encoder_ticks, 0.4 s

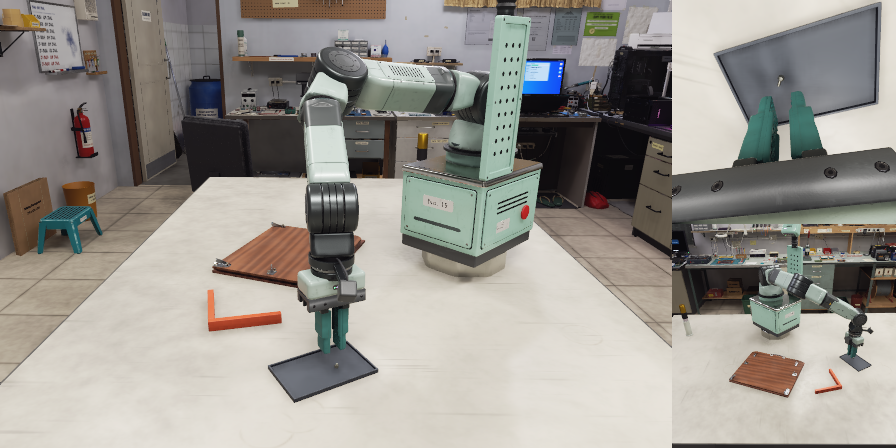R joints -66 80 57 83 -73 59 161, -85 518 41, 0 -1 -100, 32 95 -1, 16. Camera -596 1012 487, 67 -66 -33, -70 -72 1
1292,2960,2694,2992,1213,2718,3875,16

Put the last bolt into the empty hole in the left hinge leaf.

1287,2961,2693,2988,1212,2718,3874,16
